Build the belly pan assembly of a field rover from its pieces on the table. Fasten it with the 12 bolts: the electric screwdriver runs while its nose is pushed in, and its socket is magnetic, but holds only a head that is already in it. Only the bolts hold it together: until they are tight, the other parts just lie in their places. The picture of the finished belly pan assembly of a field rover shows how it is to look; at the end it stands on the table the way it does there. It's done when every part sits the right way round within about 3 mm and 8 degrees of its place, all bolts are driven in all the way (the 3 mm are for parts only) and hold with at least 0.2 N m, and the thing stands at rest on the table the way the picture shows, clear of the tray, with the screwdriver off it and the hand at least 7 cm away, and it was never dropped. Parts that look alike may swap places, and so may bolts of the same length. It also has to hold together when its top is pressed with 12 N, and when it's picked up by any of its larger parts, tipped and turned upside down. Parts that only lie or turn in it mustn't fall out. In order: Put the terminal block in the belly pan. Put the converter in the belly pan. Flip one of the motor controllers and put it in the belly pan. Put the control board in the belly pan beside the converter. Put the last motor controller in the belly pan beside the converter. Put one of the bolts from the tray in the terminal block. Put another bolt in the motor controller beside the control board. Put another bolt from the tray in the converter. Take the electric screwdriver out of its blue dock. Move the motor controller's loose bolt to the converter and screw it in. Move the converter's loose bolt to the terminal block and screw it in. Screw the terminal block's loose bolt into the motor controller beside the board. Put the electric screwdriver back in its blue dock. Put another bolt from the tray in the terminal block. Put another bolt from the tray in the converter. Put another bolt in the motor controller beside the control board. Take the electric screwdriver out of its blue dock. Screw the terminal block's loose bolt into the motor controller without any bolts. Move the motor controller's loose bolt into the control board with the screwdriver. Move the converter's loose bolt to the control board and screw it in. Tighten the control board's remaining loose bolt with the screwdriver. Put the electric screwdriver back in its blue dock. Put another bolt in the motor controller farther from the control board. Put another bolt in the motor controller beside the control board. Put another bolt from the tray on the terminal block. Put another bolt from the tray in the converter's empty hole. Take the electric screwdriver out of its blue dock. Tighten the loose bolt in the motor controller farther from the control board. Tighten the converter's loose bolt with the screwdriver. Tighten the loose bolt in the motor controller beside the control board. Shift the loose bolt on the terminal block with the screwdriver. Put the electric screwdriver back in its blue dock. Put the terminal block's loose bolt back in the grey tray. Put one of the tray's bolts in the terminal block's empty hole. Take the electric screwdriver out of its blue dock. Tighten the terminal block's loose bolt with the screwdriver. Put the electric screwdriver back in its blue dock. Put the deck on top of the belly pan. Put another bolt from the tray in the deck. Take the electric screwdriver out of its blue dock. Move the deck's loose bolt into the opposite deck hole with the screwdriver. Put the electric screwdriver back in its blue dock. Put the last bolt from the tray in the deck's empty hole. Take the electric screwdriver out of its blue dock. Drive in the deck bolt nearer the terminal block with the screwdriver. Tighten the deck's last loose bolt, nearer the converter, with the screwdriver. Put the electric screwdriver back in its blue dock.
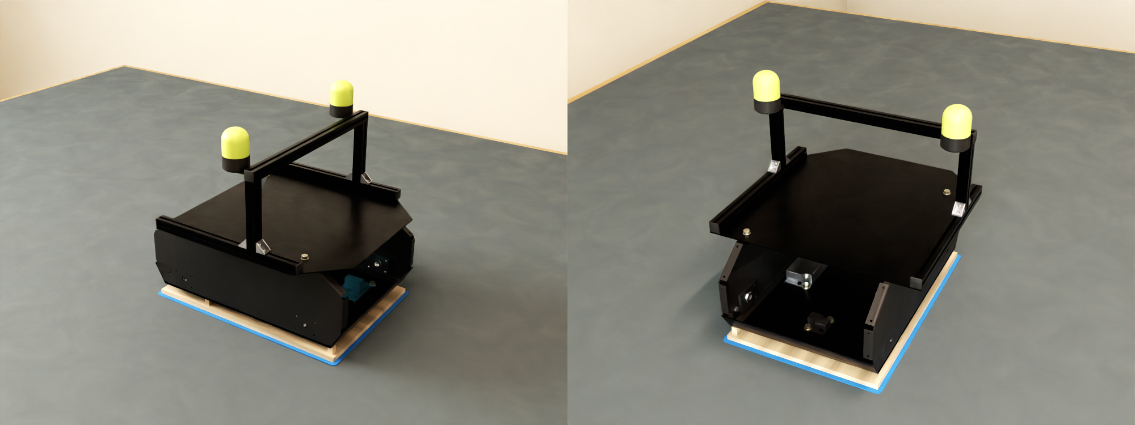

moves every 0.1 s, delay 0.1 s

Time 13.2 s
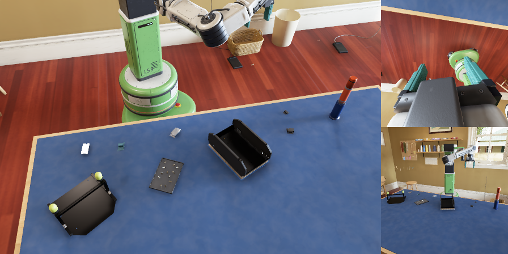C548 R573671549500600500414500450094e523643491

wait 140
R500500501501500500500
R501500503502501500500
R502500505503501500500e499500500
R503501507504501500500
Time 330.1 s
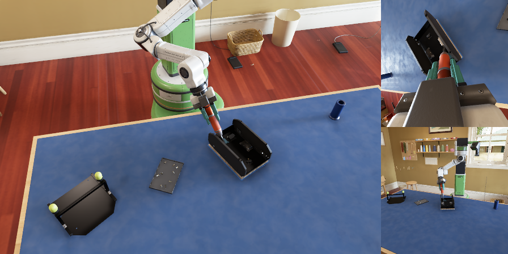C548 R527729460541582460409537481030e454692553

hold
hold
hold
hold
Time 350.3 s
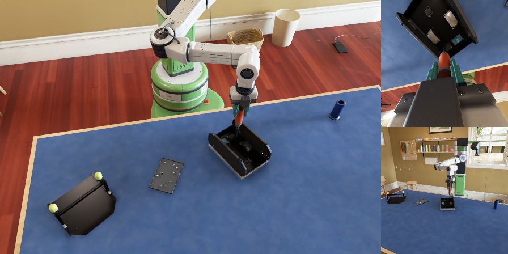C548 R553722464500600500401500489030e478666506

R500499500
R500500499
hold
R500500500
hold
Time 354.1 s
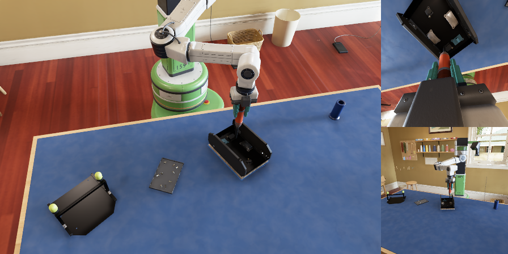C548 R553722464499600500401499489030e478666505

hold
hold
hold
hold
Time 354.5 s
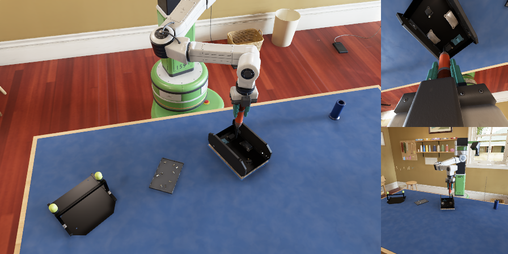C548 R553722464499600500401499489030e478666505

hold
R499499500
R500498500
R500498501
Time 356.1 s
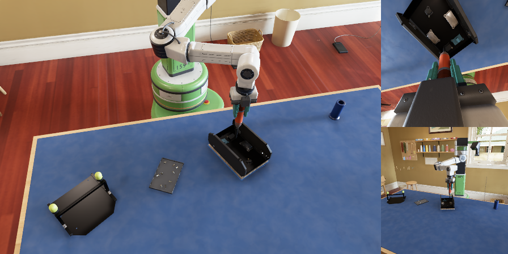C548 R553722464500600501401500489030e478666506

hold
hold
hold
hold
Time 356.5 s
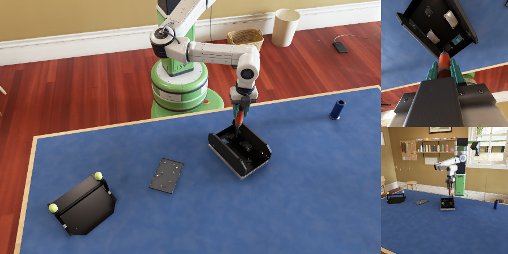C548 R553722464500600501401500489030e478666506

hold
hold
hold
hold
hold
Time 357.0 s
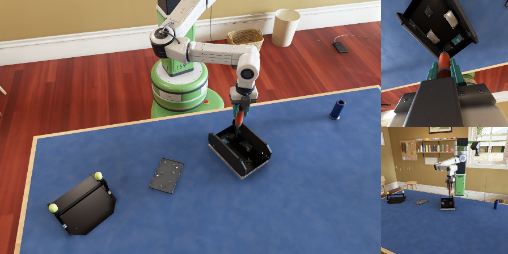C548 R553722464500600501401500489030e478666506

hold
hold
hold
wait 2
R501501500
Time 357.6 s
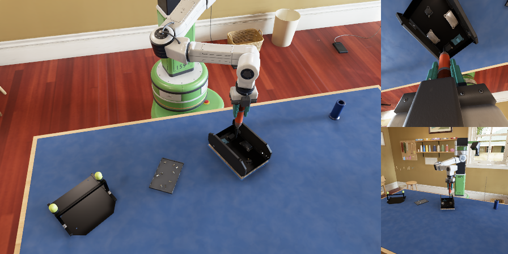C548 R553722464500600501401500489030e478666506

R501502500
hold
R500502501
hold
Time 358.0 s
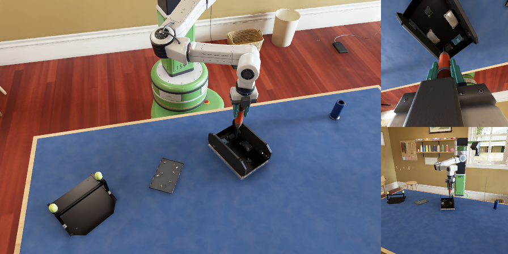C548 R553722464499600501401499489030e478666505

R500503500
hold
hold
hold
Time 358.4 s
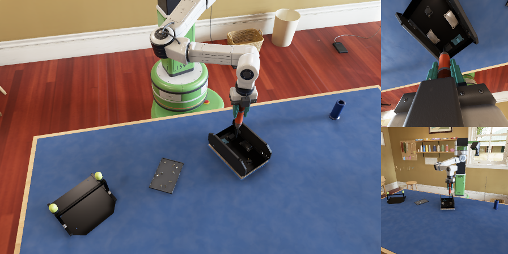C548 R553722464500600501401500489030e478667506

hold
R501503501
hold
hold
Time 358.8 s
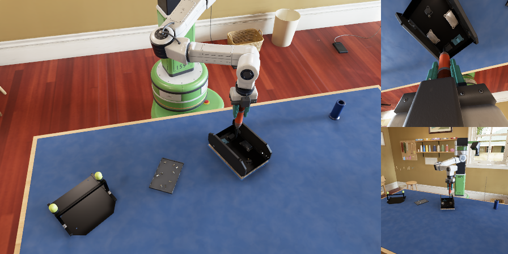C548 R553723464499600501401500489030e478667506

hold
R500503500
hold
hold
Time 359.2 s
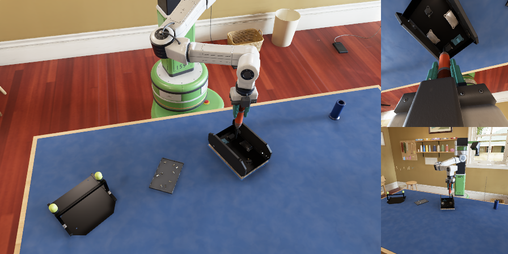C548 R553723464500600500401500489030e478667506

hold
hold
hold
R501503500
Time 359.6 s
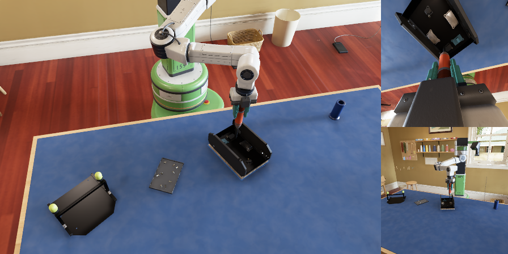C548 R553723464500600500401500489030e478667506

hold
hold
hold
hold
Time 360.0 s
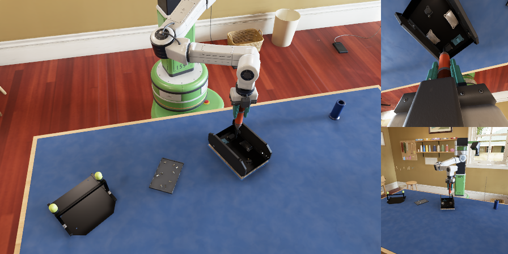C548 R553723464499600501401499489030e478667506

hold
R500503501
hold
hold
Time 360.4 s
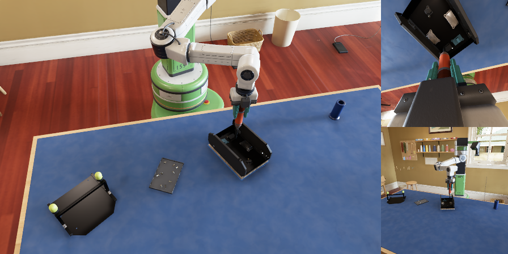C548 R553723464499600500401499489030e478667506

hold
hold
hold
hold
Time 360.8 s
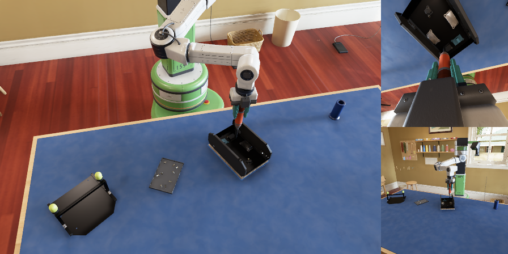C548 R553723464500600500401500488030e478667506

hold
hold
hold
hold
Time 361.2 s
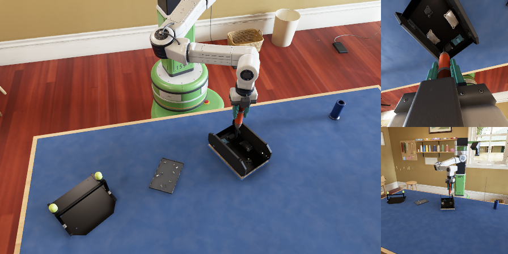C548 R553723464500600500401500489030e478667506

hold
hold
hold
hold
hold
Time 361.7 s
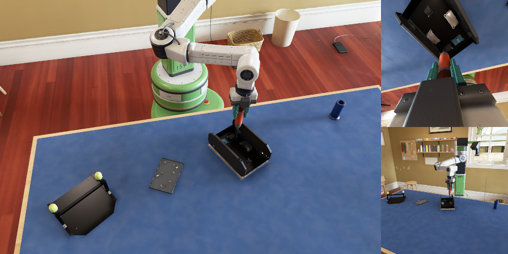C548 R553723464500600500401500489030e478667506

hold
hold
hold
hold
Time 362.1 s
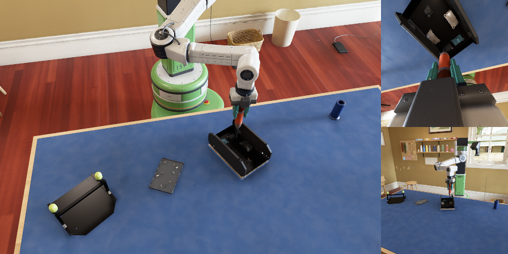C548 R553723464500600500401500489030e478667506

hold
hold
hold
hold
